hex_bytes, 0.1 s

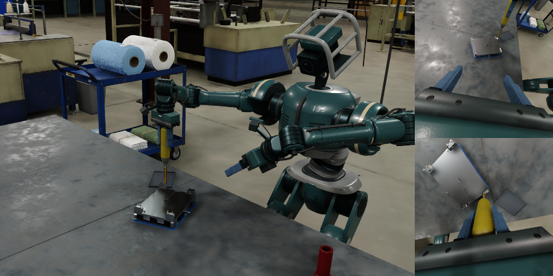R -138 584 1542, 0 100 0, -73 0 69, 34. L 114 520 1183, -57 63 53, 69 0 73, 90. Base. Camera 816, 1 34 94, 100 -3 0

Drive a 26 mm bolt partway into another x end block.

800800800800800800FFA8008008008008008002E9800800800
